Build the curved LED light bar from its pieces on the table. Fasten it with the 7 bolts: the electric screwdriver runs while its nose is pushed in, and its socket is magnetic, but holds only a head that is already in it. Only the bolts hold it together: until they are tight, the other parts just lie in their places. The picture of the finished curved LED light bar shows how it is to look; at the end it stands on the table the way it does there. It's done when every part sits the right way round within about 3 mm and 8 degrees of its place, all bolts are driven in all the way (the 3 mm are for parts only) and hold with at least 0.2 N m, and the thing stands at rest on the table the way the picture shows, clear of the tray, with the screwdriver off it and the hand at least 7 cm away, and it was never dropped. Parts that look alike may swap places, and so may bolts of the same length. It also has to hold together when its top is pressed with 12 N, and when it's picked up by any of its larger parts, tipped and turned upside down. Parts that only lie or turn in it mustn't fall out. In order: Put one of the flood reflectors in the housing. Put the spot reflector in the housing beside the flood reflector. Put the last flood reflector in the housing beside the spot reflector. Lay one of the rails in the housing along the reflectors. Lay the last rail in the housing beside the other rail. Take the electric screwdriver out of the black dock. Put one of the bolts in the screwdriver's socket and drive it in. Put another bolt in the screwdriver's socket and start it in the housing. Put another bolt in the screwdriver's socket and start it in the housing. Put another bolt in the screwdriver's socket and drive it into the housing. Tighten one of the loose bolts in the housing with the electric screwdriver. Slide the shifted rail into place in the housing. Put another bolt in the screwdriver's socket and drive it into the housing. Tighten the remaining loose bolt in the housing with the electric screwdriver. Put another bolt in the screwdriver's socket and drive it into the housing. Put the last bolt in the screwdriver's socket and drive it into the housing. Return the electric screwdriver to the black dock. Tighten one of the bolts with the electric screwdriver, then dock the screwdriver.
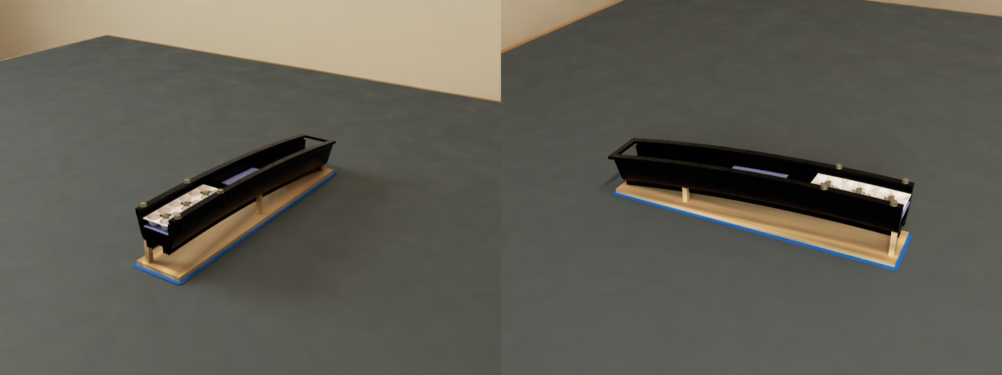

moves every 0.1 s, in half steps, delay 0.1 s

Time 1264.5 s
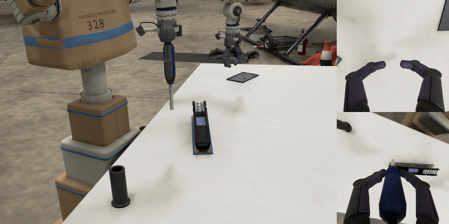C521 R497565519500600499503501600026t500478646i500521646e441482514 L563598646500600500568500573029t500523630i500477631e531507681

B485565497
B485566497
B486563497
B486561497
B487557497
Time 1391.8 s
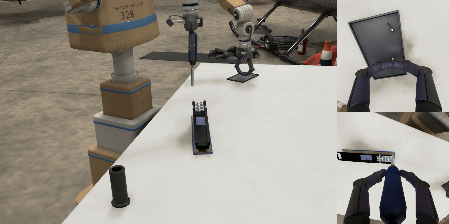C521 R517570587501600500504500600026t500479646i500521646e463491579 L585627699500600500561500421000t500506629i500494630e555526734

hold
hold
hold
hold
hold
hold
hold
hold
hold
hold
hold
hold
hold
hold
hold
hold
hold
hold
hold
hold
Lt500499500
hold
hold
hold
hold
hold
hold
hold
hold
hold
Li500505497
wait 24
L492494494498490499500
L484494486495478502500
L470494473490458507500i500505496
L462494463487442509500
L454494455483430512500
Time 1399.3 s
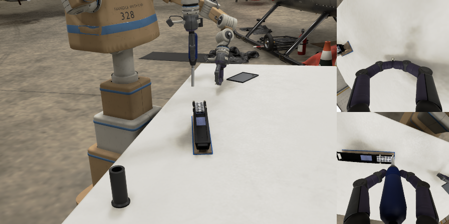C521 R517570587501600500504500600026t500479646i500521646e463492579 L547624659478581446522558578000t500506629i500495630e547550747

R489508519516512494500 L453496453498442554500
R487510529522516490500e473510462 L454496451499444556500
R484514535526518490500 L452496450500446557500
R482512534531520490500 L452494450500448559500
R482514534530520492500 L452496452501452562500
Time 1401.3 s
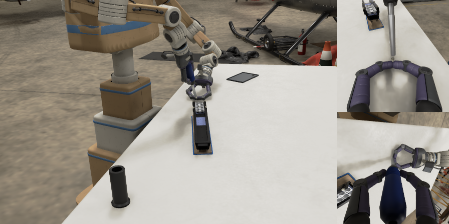C521 R516600617522587545533450580026t500478646i500521646e452523561 L521629631469550419407500536000t500506629i500495630e527575738

R498496499
hold
hold
R497496501
hold
hold
hold
hold
hold
hold
hold
hold
hold
hold
hold
hold
hold
hold
hold
hold
hold
hold
hold
hold
hold
hold
hold
hold
hold
hold
hold
hold
hold
hold
hold
hold
hold
hold
hold
hold
hold
hold
hold
hold
hold
hold
hold
hold
hold
hold
hold
hold
hold
hold
hold
hold
hold
hold
hold
hold
hold
hold
hold
hold
hold
hold
hold
hold
hold
hold
hold
R499496502
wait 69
R498496504
R499500506
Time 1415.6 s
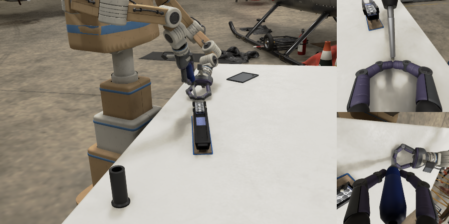C521 R516600617522587545533450580026t500478646i500521646e453523561 L521629631469550419407500536000t500506629i500495630e527575738

R499504506
R501510507
R500510509
Lt500499500
hold
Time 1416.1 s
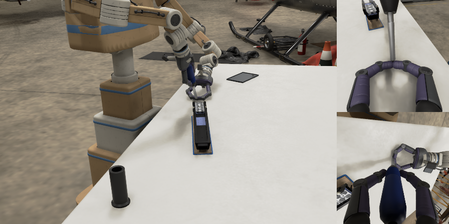C521 R516602618522587545533450580026t500479646i500521646e453524562 L521630631469550419407500536000t500507629i500494630e527575738

hold
R498502504
hold
R498504505
hold
hold
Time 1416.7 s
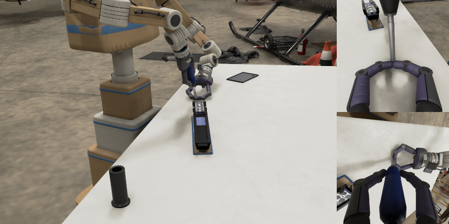C521 R516602618523586545533450580026t500479646i500521646e453525562 L521629631469550419407500536000t500507629i500494630e527575738

Li500506495
Li500507494
Lt500498499i500508494
Lt500497499i500509493
hold
Lt500496498i500510492
Re499550508 Li500511492
Lt500495498i500512491
hold
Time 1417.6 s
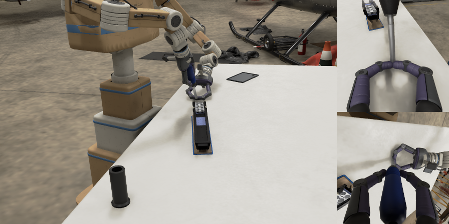C521 R516602618523586545533450580026t500479646i500521646e453528562 L521629631469550419407500536000t500507629i500494630e527575737

Lt500494497i500513490
Li500514489
Lt500493497
Lt500495498i500513491
Lt500497499i500509493
Lt500499501i500506496
hold
Lt500499500
Li500507495
Lt500498499i500508494
hold
Lt500497499i500509493
Li500510493
Lt500496498i500510492
Li500511492
Lt500495498i500512491
hold
Lt500494497i500513490
Li500514489
Lt500493497
Lt500493496i500515488
Lt500492496i500516488
Li500517487
Lt500494498i500513490
Lt500497499i500510493
Lt500500501i500506496
hold
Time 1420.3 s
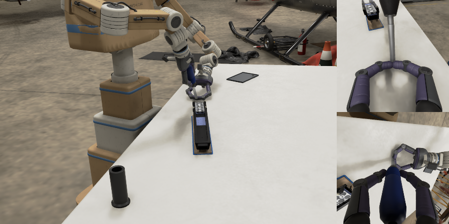C521 R516602618523586545533450580026t500479646i500521646e453531563 L521629631469550419407500536000t500507629i500494630e527574737

Lt500499500
Lt500498500i500507495
Li500508494
Lt500497499
Li500509493
Lt500496499i500510493
Lt500496498i500511492
Lt500495498
Li500512491
Lt500494497i500513490
hold
Li500514489
Lt500493496i500515488
hold
Lt500492496i500516487
Li500517487
Lt500491495i500518486
hold
Li500519485
Lt500492496i500517487
Lt500494498i500513490
Lt500497499i500510492
Lt500499500i500506495
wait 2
Li500507495
Lt500498499i500508494
Li500509494
Lt500497499i500509493
Lt500496499i500510493
Li500511492
Lt500495498
Li500512491
Lt500494497i500513490
Li500514490
L498498499t500496498i500509494
Lt500499500i500502499
R497498503 Lt500502500i500498500
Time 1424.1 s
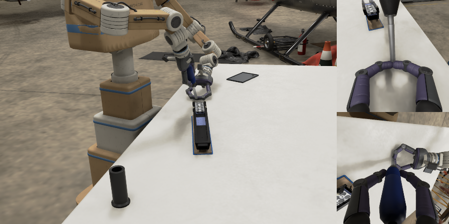C521 R516602618523586545533450580026t500479646i500521646e452531563 L521629631469550419407500536000t500507629i500494630e527574737

Lt500504500i500496500
R497498501 Lt500502500i500498500
Lt500503500i500497500
Lt500505500i500494500
Lt500505501i500494501
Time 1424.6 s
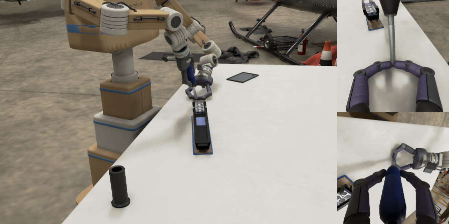C521 R516602618523586545533450580026t500479646i500521646e452531563 L521629631469550419407500536002t500510629i500491630e527574737

hold
hold
Lt500501500
hold
R497496501
R496492498
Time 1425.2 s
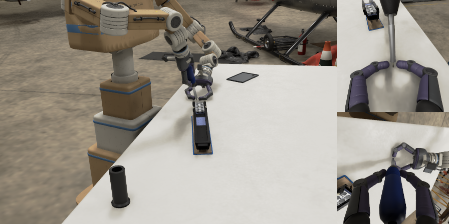C521 R516602618523586545533450580026t500479646i500521646e452531562 L521629631469550419407500536014t500515630i500485631e527574737

R495486496
R494478493
R495476491
hold
hold
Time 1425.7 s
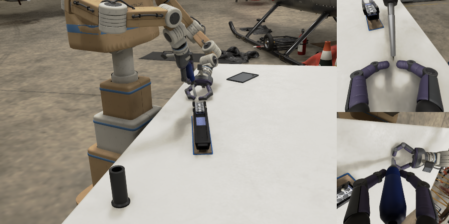C521 R516599616523586545533450580026t500478646i500521646e451529561 L521629631469550419407500536014t500515630i500485631e527574737

hold
hold
hold
hold
hold
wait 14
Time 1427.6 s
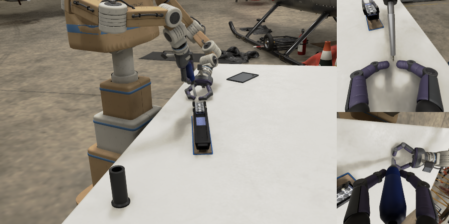C521 R516599616522587545533450580026t500478646i500521646e451529561 L521629631469550419407500536014t500515630i500485631e527574737

hold
hold
hold
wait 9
R497494501
R495486496
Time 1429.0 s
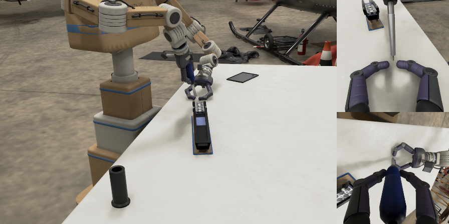C521 R516599616522587545533450580026t500478646i500521646e451529561 L521629631469550419407500536014t500515630i500485631e527574737

R492474490
R487454481 L500488509503500499500
R483438470 L505478518505500498500t500501500i500499500
R486434458496496500500 L519468535513500495500
R494442447488494501500 L534466551520500494500
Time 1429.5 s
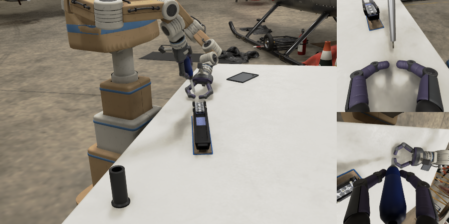C521 R513591612523586545533450580026t500478646i500521646e448524558 L522628632469551420407500536014t500516630i500485631e528574739

R505454436481490502500 L551472563523500493500
R511470428474484504500e525436518 L562484567524500491500
R514482425469482506500e533432528 L564490571524500491500
R516484426467482505500e536434536 L565494574526500492500
R516486426469482506500e539444544 L566496572526500492500
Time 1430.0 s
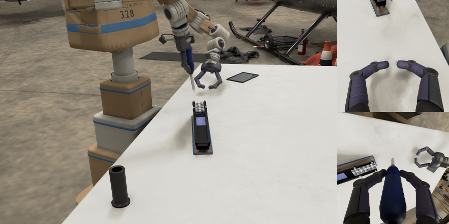C521 R515582593515594529523468592026t500478646i500521646e452507562 L537623650474570433407500536015t500516630i500484631e538563749

R519482425469480506500e543444550 L569490566524500491500
R517486424470480508500 L567494565526500492500
R517482424470482508500e549468562 L569492566526500490500
R512494440475486506500 L566494567526500490500
R508504458480488504500 L564490566524498491500
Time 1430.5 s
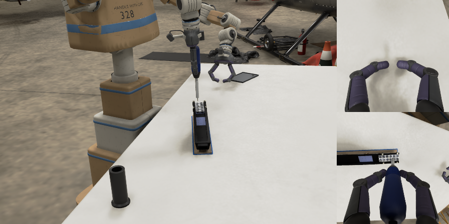C521 R520579573506600506508493599026t500478646i500521646e462497574 L555622668481584450406499535015t500516630i500484631e545553750

R502514477488494503500 L566490567526498492500
R498514490 L566494567526500490500e526452481
R496508498498500499500 L565494565526500490500e527446479
L567490565525498489500
L566490567525498489500e517456468
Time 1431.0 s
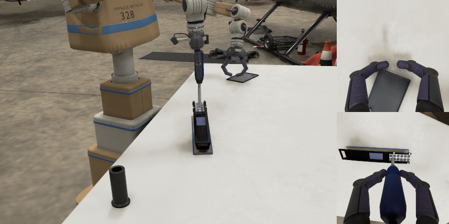C521 R521583569504600500504500600026t500478646i500521646e464499576 L574622686488594469406499534015t500516630i500484631e551541748

L562494566526500490500e516456461
L564494566526500490500e517454453
L564494566526498490500e514460445
L565492565525498489500
L560498560523500488500
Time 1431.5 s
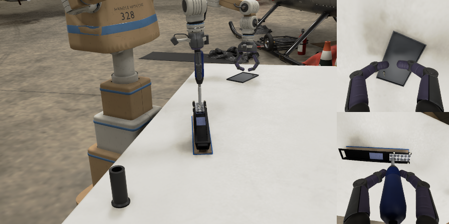C521 R521582569504600500504500600026t500478646i500521646e464499576 L590621703495599488406499533015t500516630i500484631e554532741

L539508540517500492500
L517516516
L499512502
hold
hold
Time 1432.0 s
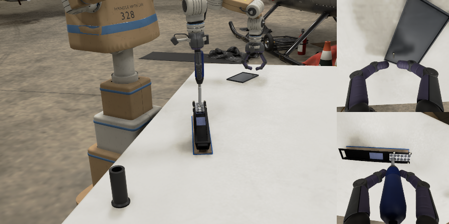C521 R521583569504600500504500600026t500478646i500521646e464499576 L600624711499600499405500532015t500516630i500484631e553533726

L491498500501500498500
hold
hold
hold
hold
